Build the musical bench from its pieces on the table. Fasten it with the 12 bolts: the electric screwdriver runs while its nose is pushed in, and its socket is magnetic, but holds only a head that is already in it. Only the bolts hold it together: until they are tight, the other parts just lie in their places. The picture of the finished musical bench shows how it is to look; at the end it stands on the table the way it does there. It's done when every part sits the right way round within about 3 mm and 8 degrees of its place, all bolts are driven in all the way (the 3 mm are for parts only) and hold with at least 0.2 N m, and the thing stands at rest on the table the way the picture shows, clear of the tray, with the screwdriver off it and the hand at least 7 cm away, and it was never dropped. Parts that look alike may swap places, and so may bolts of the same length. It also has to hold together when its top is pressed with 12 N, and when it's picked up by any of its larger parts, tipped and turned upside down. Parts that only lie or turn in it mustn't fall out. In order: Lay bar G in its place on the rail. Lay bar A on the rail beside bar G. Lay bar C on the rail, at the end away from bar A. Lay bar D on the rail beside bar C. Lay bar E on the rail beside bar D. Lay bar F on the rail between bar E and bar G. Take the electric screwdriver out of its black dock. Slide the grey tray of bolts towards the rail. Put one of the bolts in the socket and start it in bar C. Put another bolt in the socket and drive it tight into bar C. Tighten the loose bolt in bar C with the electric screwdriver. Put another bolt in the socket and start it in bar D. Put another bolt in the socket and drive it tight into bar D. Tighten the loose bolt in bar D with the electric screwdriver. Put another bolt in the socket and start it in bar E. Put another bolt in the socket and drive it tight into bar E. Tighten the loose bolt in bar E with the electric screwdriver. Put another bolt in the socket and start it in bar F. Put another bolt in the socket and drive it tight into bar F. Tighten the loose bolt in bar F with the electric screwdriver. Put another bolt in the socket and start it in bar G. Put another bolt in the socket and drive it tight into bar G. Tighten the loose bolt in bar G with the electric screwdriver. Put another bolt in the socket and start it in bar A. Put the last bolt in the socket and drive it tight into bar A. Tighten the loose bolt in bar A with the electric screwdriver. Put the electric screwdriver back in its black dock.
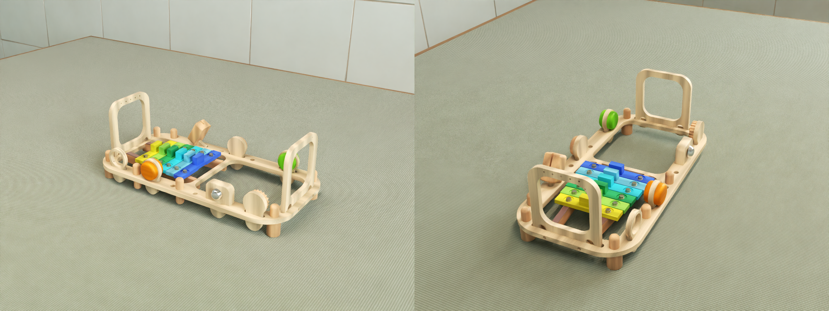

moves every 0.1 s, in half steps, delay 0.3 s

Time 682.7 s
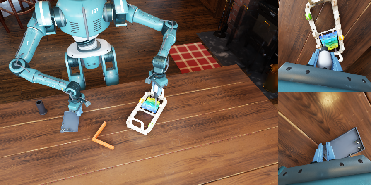C546 R416768453503600499472500404012e345695470 L528734465500600499445501584034e547672538

hold
hold
hold
hold
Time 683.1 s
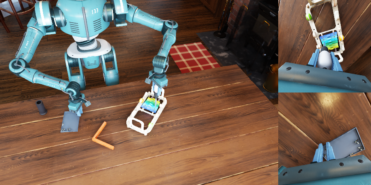C546 R416768453503600499472500404012e345695470 L528734465500600498445501584034e547672539

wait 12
L500500500
L500502500
L500504500
L500504500
L500504500
L500504500
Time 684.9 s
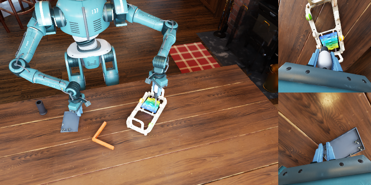C546 R416768453503600499472500404012e345695470 L528734465500600499445501584034e547672538

L500504500
L500498500
hold
hold
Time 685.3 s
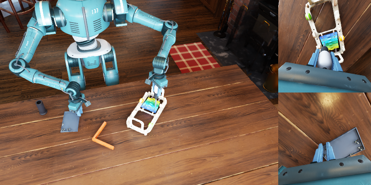C546 R416768453503600499472500404012e345695470 L528735465500600499445501584034e547673538

hold
hold
hold
hold
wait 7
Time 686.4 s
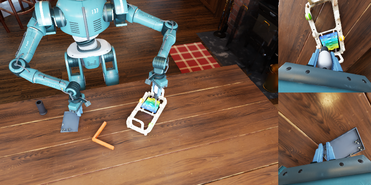C546 R417768453503600499472500404012e345695470 L528735465500600499445501584034e547673538

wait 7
L500500500
hold
hold
hold
L500500502
L498500502
hold
L498500500
L498500498
L500500498
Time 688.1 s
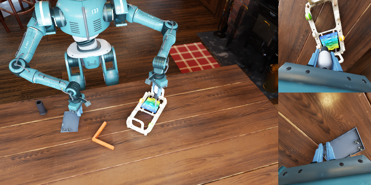C546 R416768453503600499472500404012e345695470 L528735465500600498445501584034e547673539

L502500498
L504498499
hold
L502498502
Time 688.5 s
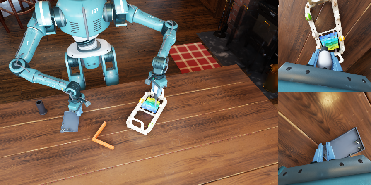C546 R416768453503600499472500404012e345695470 L528735465500600499445501584034e547673538

L499498504
L496498503
L496498501
L496498499
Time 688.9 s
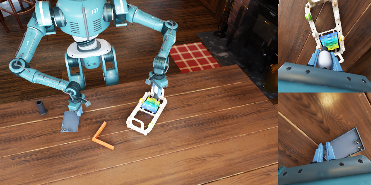C546 R416768453503600499472500404012e345695470 L528735465499600499445501584034e547673538

L497498496
L499500496
L504500499500500502500
hold
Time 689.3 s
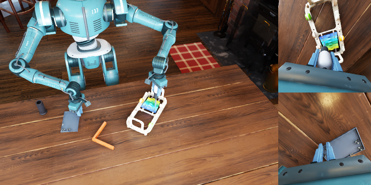C546 R417768453503600499472500404012e345695470 L528735465500600498445501584034e547673538

hold
hold
hold
hold
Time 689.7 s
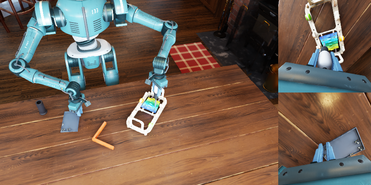C546 R416768453503600499472500404012e345695470 L528735464499600499445501584034e547673538

hold
hold
hold
hold
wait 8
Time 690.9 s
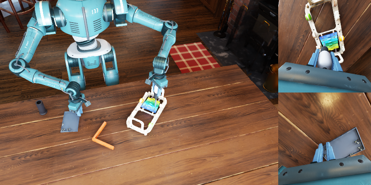C546 R416768453503600499472500404012e345695470 L528735465499600499445501584034e547673538

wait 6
L502498502
hold
hold
L500500502
hold
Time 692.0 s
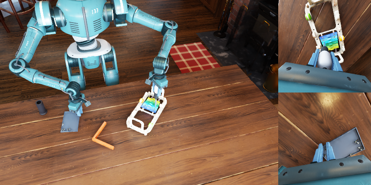C546 R416768453503600499472500404012e345695470 L528735465499600499445501584034e547673538

hold
L500498498
hold
L502500498
L504500497
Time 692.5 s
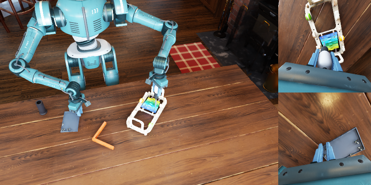C546 R416768453503600499472500404012e345695470 L528735465499600498445501584034e547673539

L502500500500500498500
L502500502
L500500502
L498502502
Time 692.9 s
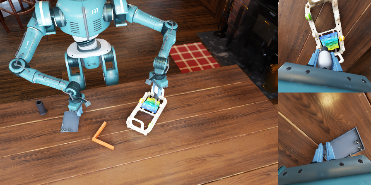C546 R416768453503600499472500404012e345695470 L528735464499600499445500584034e547673538

L496500503
L496500501
L498500498
L499500496
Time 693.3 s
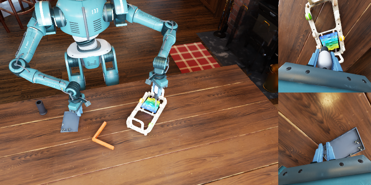C546 R416768453503600499472500404012e345695470 L528735465500600499445501584034e547673538

L501500496
L504500497
L504500499
L502502502
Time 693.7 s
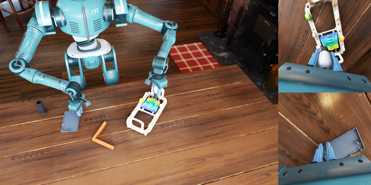C546 R416768453503600499472500404012e345695470 L528735464500600499445501584034e547673538

hold
L500500502
L500500500
hold
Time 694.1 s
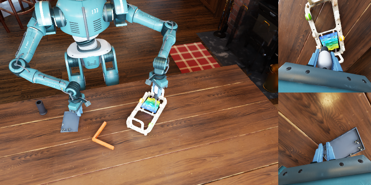C546 R416768453503600499472500404012e345695470 L528735464499600499445500584034e547673538

hold
hold
hold
hold
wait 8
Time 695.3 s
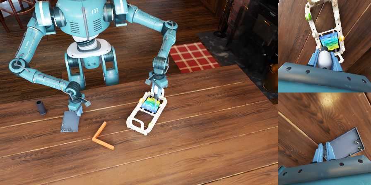C546 R416768453503600499472500404012e345695470 L528735464500600499445501584034e547673538

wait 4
L500502500
L500508500
L500512500
L502514500
L502514500
hold
L500512500
hold
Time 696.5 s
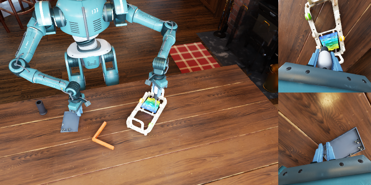C546 R416768453503600499472500404012e345695470 L528736464499600499445501584034e547673538

hold
hold
hold
hold
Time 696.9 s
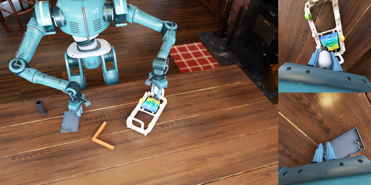C546 R416768453503600499472500404012e345695470 L528736464500600499445501584034e547674538

hold
hold
hold
hold
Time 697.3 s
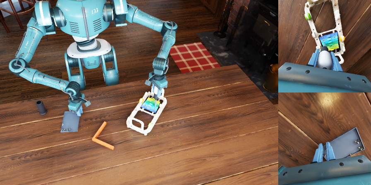C546 R416768453503600499472500404012e345695470 L528737464500600499445501584034e547674538

L502506500
L502500500
L502498500
hold
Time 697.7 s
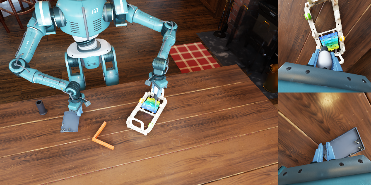C546 R416768453503600499472500404012e345695470 L528737464500600499445501584034e547674538

hold
hold
hold
hold
